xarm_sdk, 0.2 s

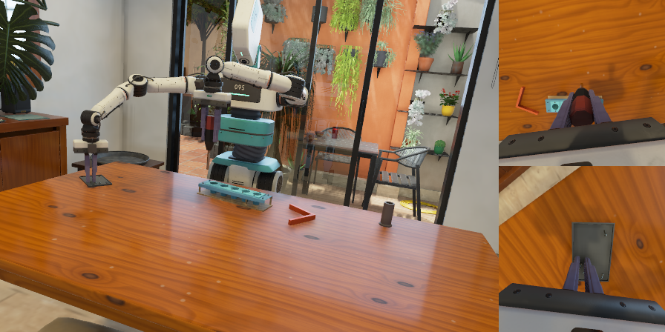R 541 -480 18, 0 0 -100, -78 63 0, 12. L 518 49 271, -1 0 -100, 2 -100 -1, 34. Base. Camera 1725 634 500, -92 -32 -23, -35 93 10
right.set_servo_cartesian([540.7, -479.8, 17.7, -179.7, 0.1, -129.0])
right.set_gripper_position(80)
left.set_servo_cartesian([518.5, 49.3, 271.1, -179.7, 0.8, 1.4])
left.set_gripper_position(227)
base.move(0.0, 0.0, 0.0)

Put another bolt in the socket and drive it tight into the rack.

right.set_servo_cartesian([540.6, -479.9, 14.5, -179.7, 0.1, -128.9])
left.set_servo_cartesian([518.1, 49.1, 272.3, -179.7, 0.8, 1.4])
left.set_gripper_position(0)
